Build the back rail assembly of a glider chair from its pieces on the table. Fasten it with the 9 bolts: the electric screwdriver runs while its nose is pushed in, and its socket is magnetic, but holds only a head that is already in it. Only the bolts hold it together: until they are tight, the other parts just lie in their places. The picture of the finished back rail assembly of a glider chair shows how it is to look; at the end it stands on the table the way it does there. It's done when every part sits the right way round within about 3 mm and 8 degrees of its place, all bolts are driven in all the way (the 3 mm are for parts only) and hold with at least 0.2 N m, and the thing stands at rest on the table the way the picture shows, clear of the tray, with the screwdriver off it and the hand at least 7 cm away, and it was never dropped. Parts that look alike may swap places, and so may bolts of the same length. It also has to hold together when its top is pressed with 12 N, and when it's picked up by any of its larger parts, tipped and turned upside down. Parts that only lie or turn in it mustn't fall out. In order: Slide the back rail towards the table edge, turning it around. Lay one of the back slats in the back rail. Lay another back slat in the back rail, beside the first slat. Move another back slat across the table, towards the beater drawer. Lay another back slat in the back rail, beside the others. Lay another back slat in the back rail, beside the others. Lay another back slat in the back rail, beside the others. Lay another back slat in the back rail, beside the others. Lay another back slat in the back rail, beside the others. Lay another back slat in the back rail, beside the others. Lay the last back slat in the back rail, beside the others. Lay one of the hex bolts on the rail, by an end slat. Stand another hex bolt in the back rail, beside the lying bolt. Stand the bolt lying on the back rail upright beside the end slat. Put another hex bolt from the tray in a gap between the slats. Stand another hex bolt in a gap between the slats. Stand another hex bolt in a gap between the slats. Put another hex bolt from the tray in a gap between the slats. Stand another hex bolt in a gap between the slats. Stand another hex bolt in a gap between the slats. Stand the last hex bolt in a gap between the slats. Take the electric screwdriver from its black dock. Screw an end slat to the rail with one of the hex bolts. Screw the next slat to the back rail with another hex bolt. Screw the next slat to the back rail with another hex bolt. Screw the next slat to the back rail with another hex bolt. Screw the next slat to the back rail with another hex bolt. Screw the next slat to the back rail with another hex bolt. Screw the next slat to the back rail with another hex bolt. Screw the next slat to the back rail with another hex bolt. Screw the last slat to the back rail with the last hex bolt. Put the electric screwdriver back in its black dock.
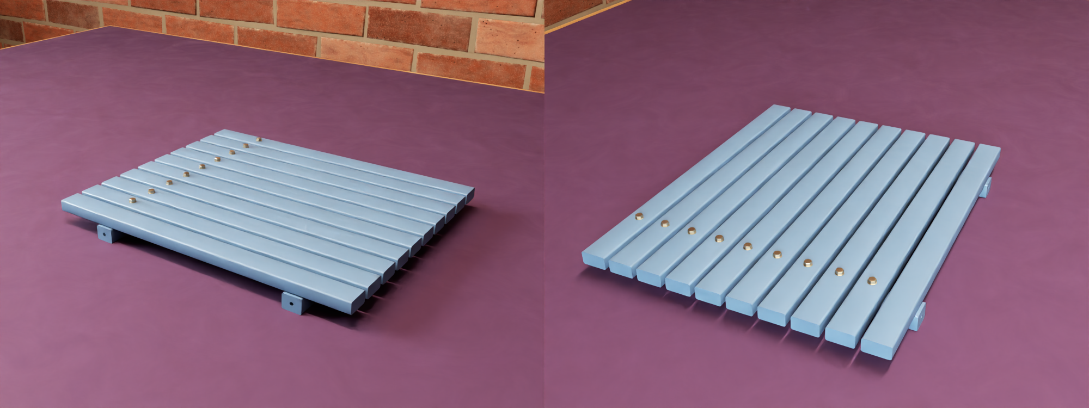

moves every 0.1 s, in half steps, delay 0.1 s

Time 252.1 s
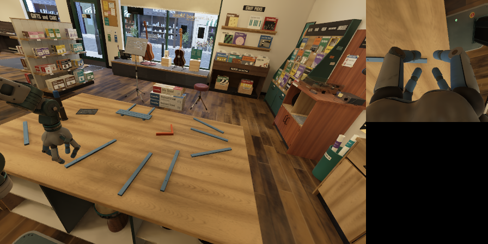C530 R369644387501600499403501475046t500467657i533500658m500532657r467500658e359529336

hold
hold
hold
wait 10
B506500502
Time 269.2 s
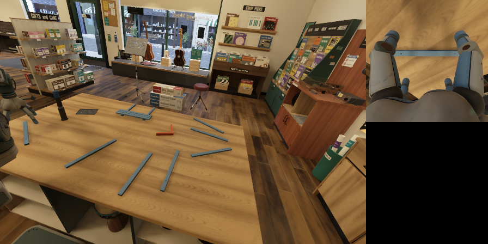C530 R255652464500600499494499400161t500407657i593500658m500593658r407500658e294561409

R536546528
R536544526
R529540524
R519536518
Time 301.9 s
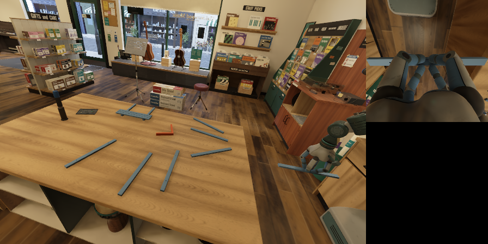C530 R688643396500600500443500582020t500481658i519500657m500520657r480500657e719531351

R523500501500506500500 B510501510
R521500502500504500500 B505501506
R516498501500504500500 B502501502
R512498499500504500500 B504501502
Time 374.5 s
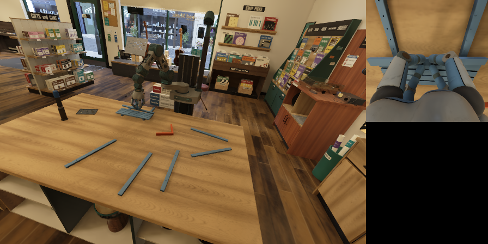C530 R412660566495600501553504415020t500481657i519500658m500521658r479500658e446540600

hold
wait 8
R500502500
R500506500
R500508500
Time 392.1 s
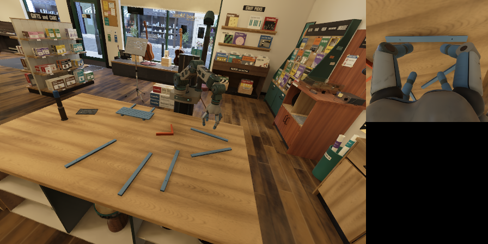C530 R565641490500600500534500406102t500439658i560500658m500560658r440500658e531555550

R495542489t500476500i526500500m500526500r474500500
R495546487i515500499m500515499r484500499
R495546487t500496499
R495546489t500497499
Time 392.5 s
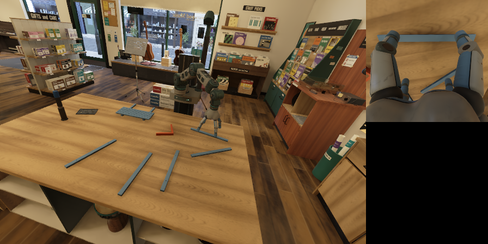C530 R564652487500600500534500406161t500409658i593500658m500593658r407500658e532561546

R496546491
R496544491
R496542491
R497538495500498500500
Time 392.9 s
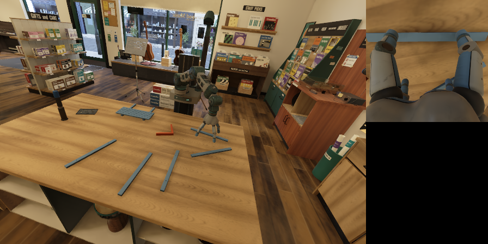C530 R563662485500600500534500406161t500406657i593500657m500593658r406500658e533566543

R498532499
R498522500
R498514500
R500508500
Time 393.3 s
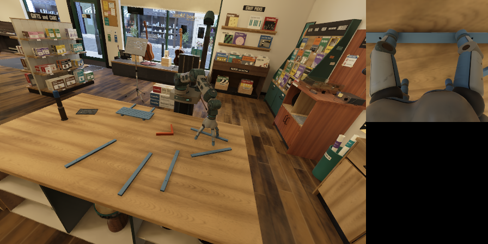C530 R563667485500600500535500406161t500406657i594500657m500593658r406500658e533569542

R500504500
hold
hold
Rt500501501
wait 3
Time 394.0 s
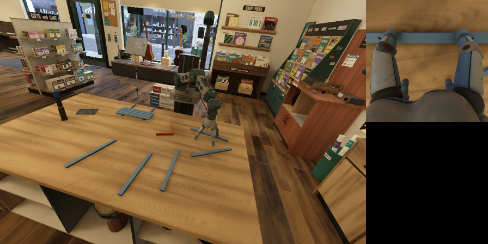C530 R563667485500600501535501406161t500406658i594500657m500593658r406500658e533569542

R500504500
R498506500
R499510502
R502514510
R505520519t500502500
R509522527
R509522527i498500501
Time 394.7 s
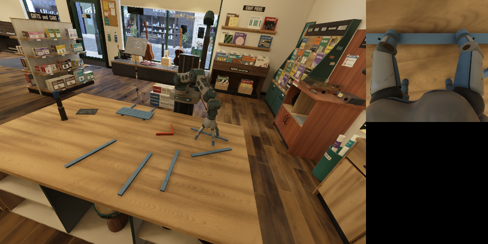C530 R563667486500600501534501406161t500406657i595500657m500593658r406500658e533569542

R510508524i496500502
R515496535i498500501r502500500
R523486548
R526474560t500499500
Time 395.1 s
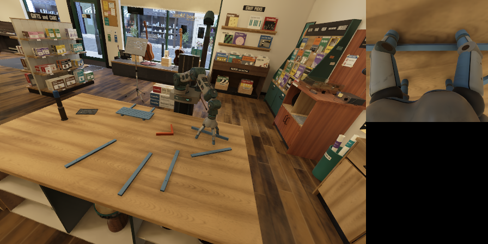C530 R566669494500600500535500406161t500408658i593500658m500594657r406500657e535564547

R527466563500488500500i501500500
R527466557500474500500r499500500
R525476549502466500500
R520488545502466500500
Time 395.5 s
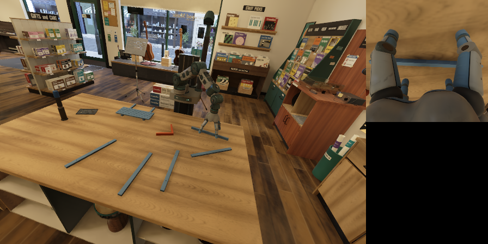C530 R572662506500600499546499411161t500407657i594500658m500594658r407500657e536556555

R516498539500466502500e501494518
R517502533500466502500
R513504528502464500500
R512508522502464500500
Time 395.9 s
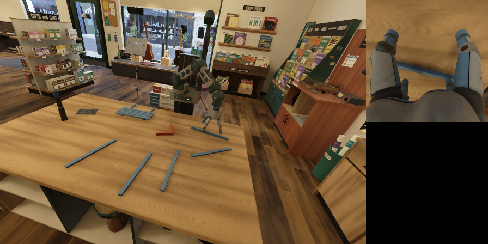C530 R575662513499600499564500424161t500407657i594500658m500594658r406500657e536555557

R508512516500466500500
R505516511500466500500
R503514505500466500500
R503510503500466500500
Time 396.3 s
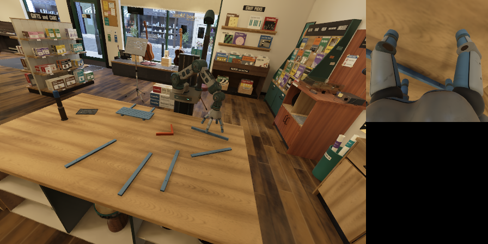C530 R577664517500600500582500443161t500407657i594500658m500594658r406500657e537555558

R501506506500478500500
R502502510500492500500
R505500513
R505500513
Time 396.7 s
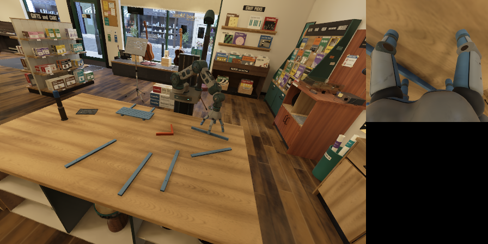C530 R578666518500600500591500458161t500407657i594500658m500594658r406500657e538556559

R505500513
R505498513
R508498515
R508498515
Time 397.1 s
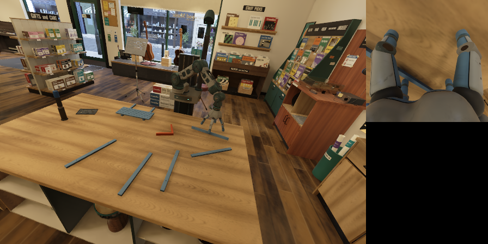C530 R579666521500600500591500458161t500407657i594500658m500594658r406500657e539555560

R505496511
R504494509
R503482505
R500472502500498500500t500503500i496500500m500496500r504500500
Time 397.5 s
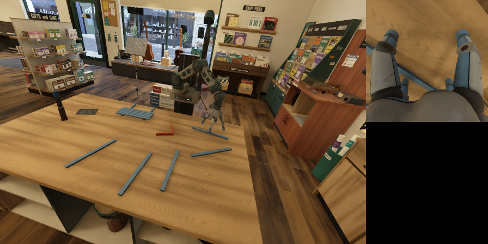C530 R581664524500600500591500458161t500407657i594500658m500594658r406500657e539553562

R497472497500486500500t500512500i488500500m500488500r513500500
R496482491500472500500t500512500
R495488487500464500500t500511499i490500499m500489499r511500499
R492488485500462500500t500511499i490500499m500489499r511500499
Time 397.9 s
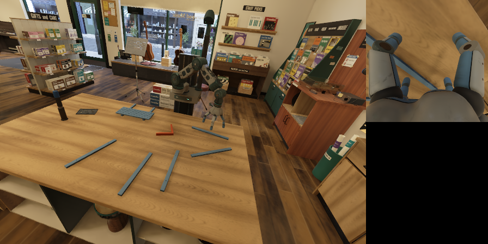C530 R580660523500600499594500467148t500417658i584500658m500584658r416500658e537552563

R490484486500462500500t500512500i490500500m500489500r512500500
R492484485500462500500t500513500i489500500m500488500r513500500
R494486485500462500500t500513500i488500500m500488500r513500500
R495488487500462500500t500512500i489500500m500488500r512500500
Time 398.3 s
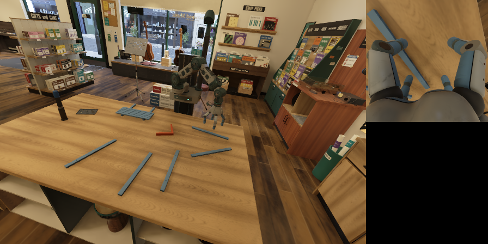C530 R578656520500600500600500499116t500434657i571500658m500569658r432500657e535551562

R495490489500462500500t500512500i489500500m500488500r512500500
R496490491500462500500t500512500i489500500m500488500r512500500
R496492491500462500500t500512500i488500500m500488500r512500500
R496492493500462500500t500512500i488500500m500488500r512500500
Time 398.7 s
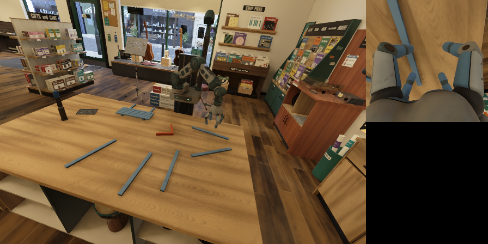C530 R577654517500600500596500528086t500450657i557500658m500555658r446500657e534551561

R497492495500462500500t500512500i488500500m500488500r512500500
R499494494500462500500t500512500i487500500m500488500r512500500e497508503
R499496496500462500500t500505500i487500500m500488500r512500500
R500496498500462502500t500504500i488500500m500495500r505500500
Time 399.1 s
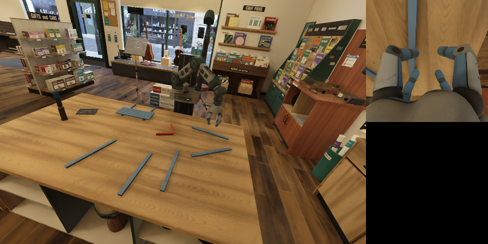C530 R577653516500600500584500554057t500465657i542500658m500541658r461500657e533552561

R500494498498454500500i494500500m500495500r505500500
R500500500500444500500i498500499m500498499r502500499
R498502500500438500500t500505498i493500497m500491497r508500497
R498500500500436500500t500509497i487500495m500486495r513500495
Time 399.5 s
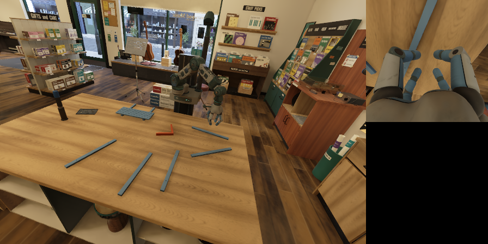C530 R577652516500600500559500581049t500467657i534500657m500535657r467500657e533552561

R500500502500436500500i488500496m500487496r512500496
R500500500500436500500t500496502i504500502m500504502r496500503
R500500500500436500500r491500504
R498500500500436500500
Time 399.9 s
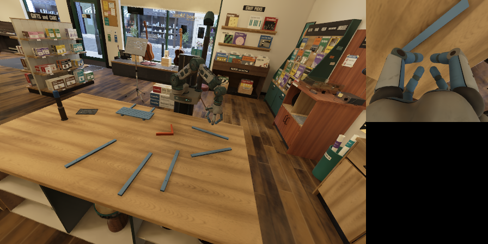C530 R577652516500600500515500599037t500471656i527500655m500527655r474500655e533553561

R500500500500434500500
R500500500500436500500
R500500500500458500500
R500500500500484500500
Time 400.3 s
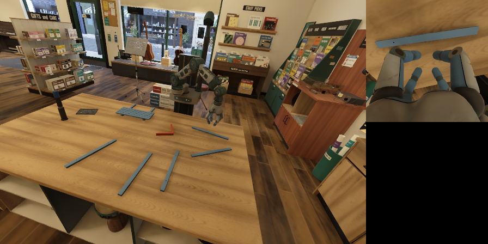C530 R577652516500600500473500596046t500468658i532500657m500532657r468500657e533553561

hold
hold
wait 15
R498502499
R496508491
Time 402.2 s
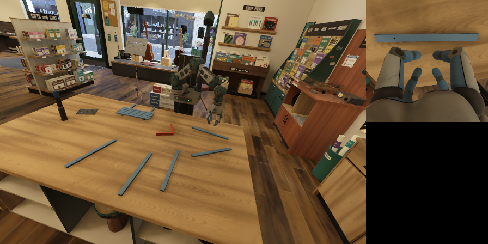C530 R577652516500600500466500594046t500468658i532500657m500532657r468500657e533553561

R491516480
R485528467
R483538457498498499500
R483542459
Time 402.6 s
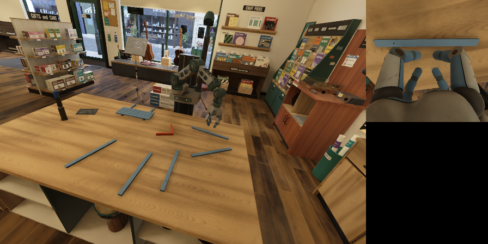C530 R574657510500600500466499594046t500468658i532500657m500532657r468500657e533558557

R485540467
R493534479500500500500
R496528491
R500518498
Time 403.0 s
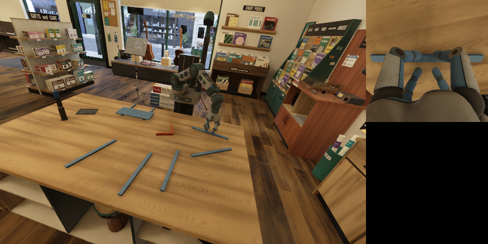C530 R572664504500600500465500594046t500468658i532500657m500532657r468500657e534562553

R500510500
hold
hold
Rt500502500i499500500r501500500
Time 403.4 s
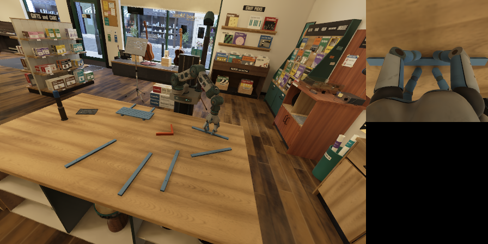C530 R572667504500600500465500594046t500468658i532500657m500532657r468500657e534563552

Rt500512500i489500500m500489500r512500500
Rt500512500
Rt500513500i488500500m500489500r512500500
Rt500506500i490500500m500489500r507500500
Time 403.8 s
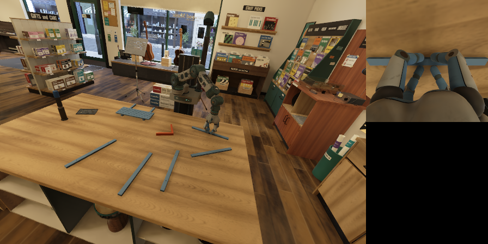C530 R572667504500600500465500594027t500478658i523500657m500524657r477500658e534563552

Rt500506499i495500500m500496500r505500500
Rt500503499i499500500m500499500r502500500
Rt500511495i488500493m500488493r513500493
Rt500517491i478500487m500478487r523500487
Rt500519489i475500485m500475485r526500484
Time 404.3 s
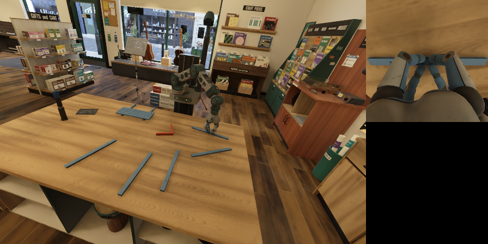C530 R572667504500600500465500594021t500481659i519500658m500521658r480500658e534563552

Rt500519490i476500486m500476486r526500485
hold
Ri475500485m500475485
Rt500519489r527500484
hold
Rm500474485
Rt500520489i474500484
Ri473500484m500473484r528500483
Rt500521489r529500483
hold
hold
hold
hold
Rr528500483
hold
Rt500520489
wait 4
R499496502
R499486502
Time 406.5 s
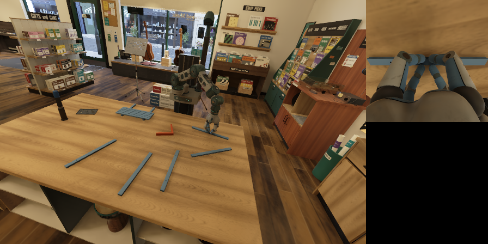C530 R572667504500600500465500594021t500481658i519500658m500521658r480500658e534563552

R498466500
R496450499500502500500
R480450501500510500500
R457460503500520500500
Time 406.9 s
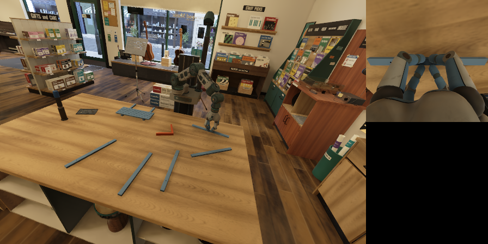C530 R571661504500600500466500594021t500481658i519500658m500521658r480500658e533560554

R432474507500532500500
R416486509500540502500
R406492512500544502500
R404494512500546502500
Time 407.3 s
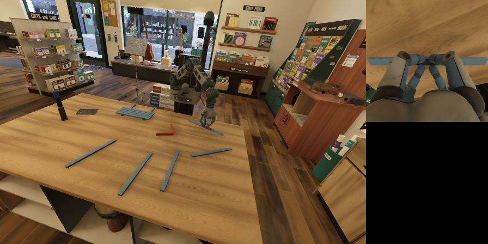C530 R558655506500600499487501599021t500481658i519500658m500521658r480500658e523553557

R400496513502548501500
R400496513502548500500
R399496516500546500500
R399494518500546502500
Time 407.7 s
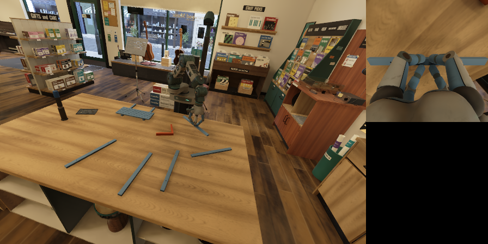C530 R535654509499600500526500597021t500481658i519500658m500521658r480500658e507547563

R401496523500548502500
R402498527500548502500
R401500534500546502500
R402500537500546502500
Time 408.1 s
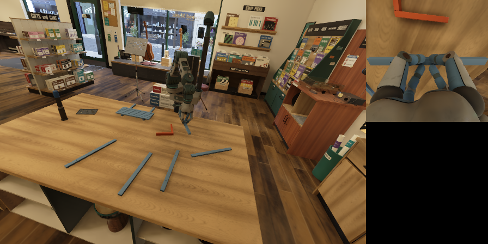C530 R513653514498600500558501581021t500481658i519500658m500520658r480500658e495542568

R404500537500546502500e445490535
R404500535500546502500
R404500535499548502500
R406500536499548502500
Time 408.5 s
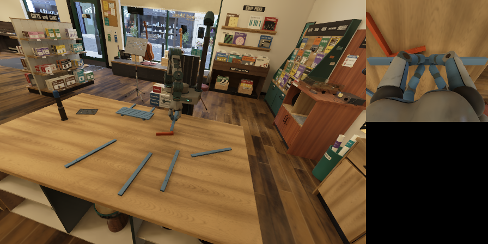C530 R495653521498600500580502560021t500481658i519500658m500520658r480500658e486541574

R410498542500548502500
R409498546500548502500
R409498548500548500500
R408498551498548500500
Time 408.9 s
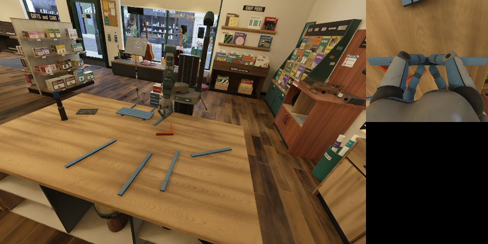C530 R475653530496600501596503528021t500481658i519500658m500520658r480500658e477538581

R408500550499548502500
R410500550499548502500
R412500551500548502500
R415498555499550502500
